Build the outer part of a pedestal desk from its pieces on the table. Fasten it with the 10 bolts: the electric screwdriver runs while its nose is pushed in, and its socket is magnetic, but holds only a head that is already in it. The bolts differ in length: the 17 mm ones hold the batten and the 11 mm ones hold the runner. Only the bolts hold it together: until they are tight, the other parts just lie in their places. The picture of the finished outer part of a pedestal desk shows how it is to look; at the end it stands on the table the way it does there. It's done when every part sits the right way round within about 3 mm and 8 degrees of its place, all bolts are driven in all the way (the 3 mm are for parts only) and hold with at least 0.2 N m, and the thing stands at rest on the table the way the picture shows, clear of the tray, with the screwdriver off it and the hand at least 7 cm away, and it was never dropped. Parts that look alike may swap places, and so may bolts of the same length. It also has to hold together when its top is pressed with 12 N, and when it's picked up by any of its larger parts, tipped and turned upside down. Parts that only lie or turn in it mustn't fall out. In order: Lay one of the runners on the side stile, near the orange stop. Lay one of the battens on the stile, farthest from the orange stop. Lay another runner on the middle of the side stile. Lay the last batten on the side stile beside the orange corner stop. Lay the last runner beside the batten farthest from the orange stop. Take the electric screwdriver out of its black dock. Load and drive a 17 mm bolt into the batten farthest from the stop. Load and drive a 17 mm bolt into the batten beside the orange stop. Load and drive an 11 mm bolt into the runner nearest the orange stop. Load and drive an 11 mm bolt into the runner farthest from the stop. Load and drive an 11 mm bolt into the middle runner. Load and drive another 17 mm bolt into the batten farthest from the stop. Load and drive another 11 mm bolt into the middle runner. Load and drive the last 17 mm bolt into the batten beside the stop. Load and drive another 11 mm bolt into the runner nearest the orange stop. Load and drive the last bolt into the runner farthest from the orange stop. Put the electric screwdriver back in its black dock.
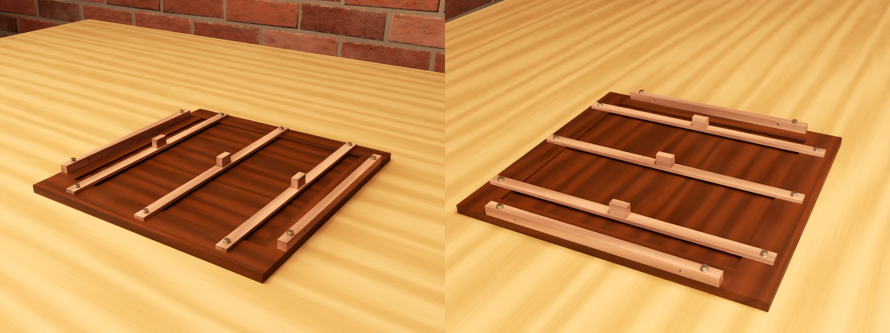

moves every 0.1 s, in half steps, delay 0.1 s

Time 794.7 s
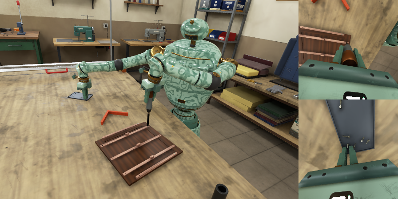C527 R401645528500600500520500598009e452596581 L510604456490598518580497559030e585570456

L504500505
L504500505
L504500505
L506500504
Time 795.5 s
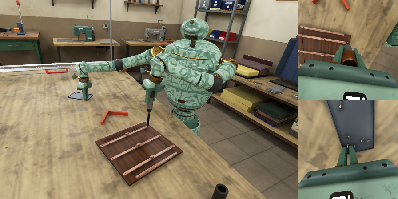C527 R401645528500600500520500598009e452596581 L511604456489598517580499559030e587571454

hold
hold
Le505484496
hold
hold
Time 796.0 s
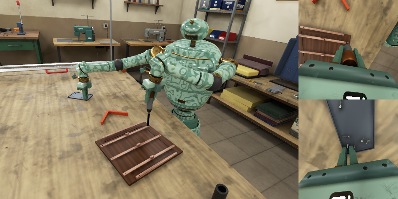C527 R401645528500600500520500598009e452596581 L511604456489598517580499559030e587569454

hold
hold
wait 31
L500502500
L500504500
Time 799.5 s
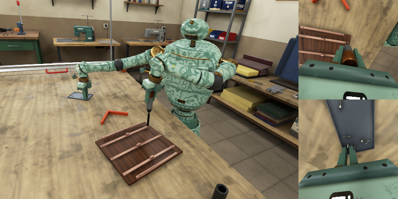C527 R401645528500600500520500598009e452596581 L511604456489598517580499559030e587569454

L501506502
hold
hold
hold
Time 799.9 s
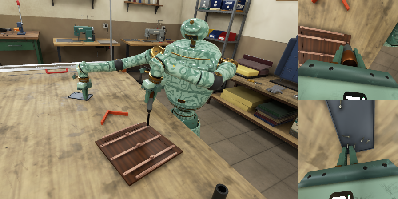C527 R401645528500600500520500598009e452596581 L511604456489598517580499560030e587569454

hold
hold
hold
R500496500 L502504499
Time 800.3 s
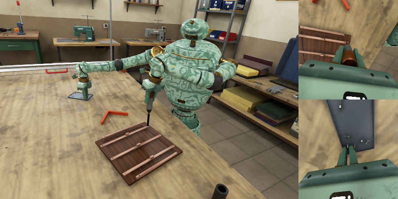C527 R401645528500600500520500598009e452596581 L511604456489598517580499559030e587569454

R502488499
R507476495500502500500 L500506500
R520468481498518496500
R539466464499534492500
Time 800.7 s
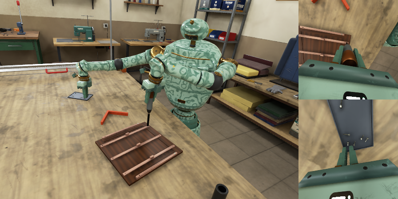C527 R402642527501600500522500598009e451595581 L511604456489598517580498560030e587569454

R560476451499550487500
R575488440499560483500
R578496432503566481500 L503506501
R577498430505566481500
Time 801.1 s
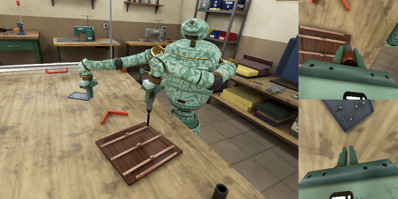C527 R416637516510599497558496581009e451593578 L511604456489598517580498560030e587569454

R576502429505566481500
R576506429507566480491 L500504500
R575502431508564479500
R576498433511564480500 L500506500
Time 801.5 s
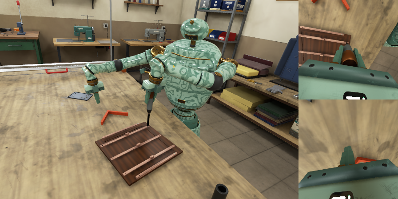C527 R432638501522597495589482543000e451593570 L511604456489598517580498560030e587569454

R579496436513564479500
R579496436515564479500
R575496436517562478500
R572496435518562477500
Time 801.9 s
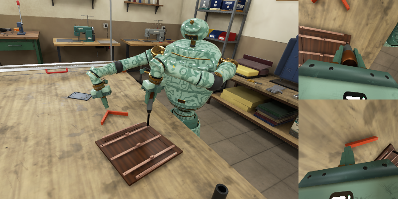C527 R449638487533594492594466495000e452594562 L511605456489598517580498560030e587569454

R570498434520562476500 L501506502
R571498431521562478500
R574496429523560477500e522508445
R575494431525558476500
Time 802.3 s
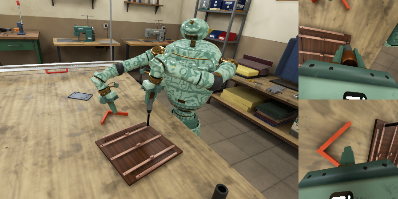C527 R465637473544589489574456448000e455594550 L511605456489598517580499560030e587570454

R576498433527558476500
R572502435529556477500
R574502434531554476500
R577500435531554476500
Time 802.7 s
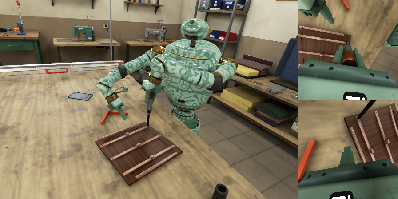C527 R482637458555583487536462415000e461595538 L511605456489598517580499560030e587570454

R574498438531552476500
R571496442529546477500
R561498448526540480500 L500506500
R548502456525534483500
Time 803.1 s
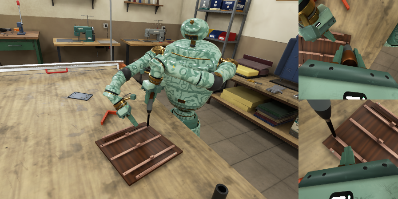C527 R498637445563576484497482402000e469594526 L511605456489598517580499560030e587570454

R538508462522528484500
R532516467518524486500
R523524477511516491500
R514526487
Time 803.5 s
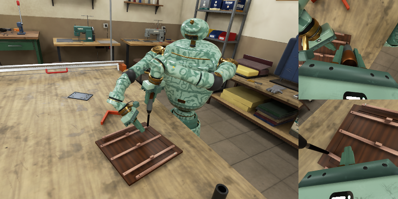C527 R507639437569571483476499403000e477594518 L511605456489598517580498560030e587570454

R507520495500502500500
R502514499 L501506502
hold
R500502500
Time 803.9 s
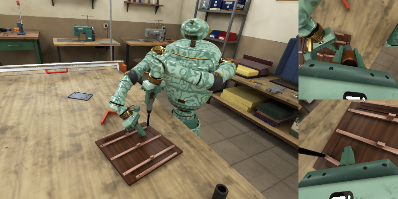C527 R508643436569570482474500403000e481596516 L511605456489598517580499560030e587570454

hold
hold
hold
L500506500
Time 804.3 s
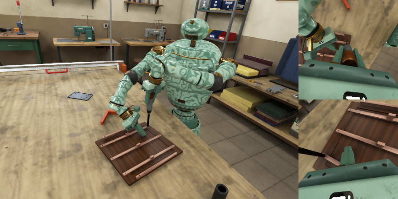C527 R508643436569570482474500403000e481596516 L511605456489598517580499560030e587570454

hold
hold
hold
hold
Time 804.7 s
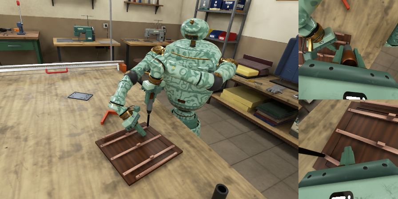C527 R508643436569570482474500403000e481596516 L511605456489598517580499560030e587570454

hold
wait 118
L501498502
L501490502
L501482502
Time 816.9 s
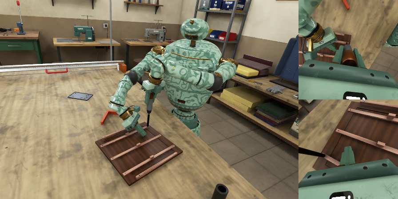C527 R508643436569570482475500403000e481596516 L511605456489598517580499560030e587570454

L500474500
L500472500
R500498500 L501474502
R500490500 L500464500
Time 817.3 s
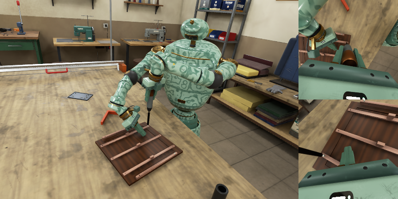C527 R508643436569570482475500403000e481596516 L511601456489598517580498559030e587567454

R497478503 L500456500
R483466520498496505500 L501456502
R464460537494492511500 L503462503
R447472553491488515500 L503472501
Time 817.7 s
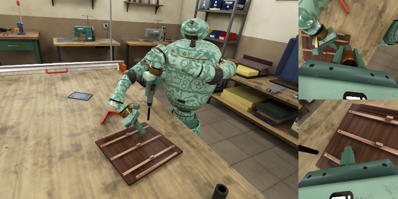C527 R506639437568572482476499403000e477594518 L511593456489598517580498559030e586561455

R435488567489484515500 L503482501
R431496573490482517500 L501492502
R429496574492480517500
R429498574492480517500
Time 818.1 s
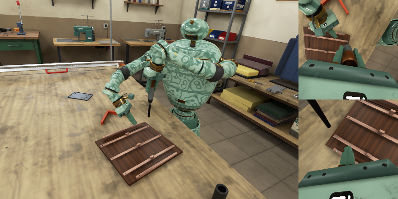C527 R493636450560578483487489402000e465593531 L511589456489598517580498559030e586559456

R431502573492480517521
R430502575493480518500
R431502577494480518500
R429500578494480518500
